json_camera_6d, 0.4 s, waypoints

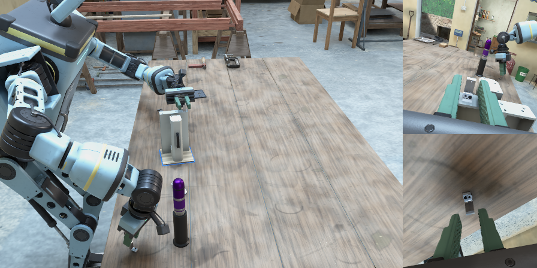R -194 287 1098, -30 74 60, -45 44 -77, 25. L -65 -106 1489, 21 48 -85, -98 12 -18, 24. Base. Camera 831, -1 -87 -49
{"right": {"position": [-0.194, 0.287, 1.098], "rotation": [0.842, 0.500, -0.203, -0.450, 0.444, -0.775], "gripper": 0.025}, "left": {"position": [-0.065, -0.106, 1.489], "rotation": [-0.012, -0.867, -0.497, -0.977, 0.116, -0.178], "gripper": 0.024}, "base": [0.000, 0.000, 0.000]}

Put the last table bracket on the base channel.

{"right": {"position": [-0.194, 0.287, 1.098], "rotation": [0.844, 0.497, -0.202, -0.449, 0.446, -0.774], "gripper": 0.025}, "left": {"position": [-0.066, -0.111, 1.492], "rotation": [-0.013, -0.868, -0.497, -0.977, 0.116, -0.178], "gripper": 0.027}, "base": [0.000, -0.001, 0.000]}
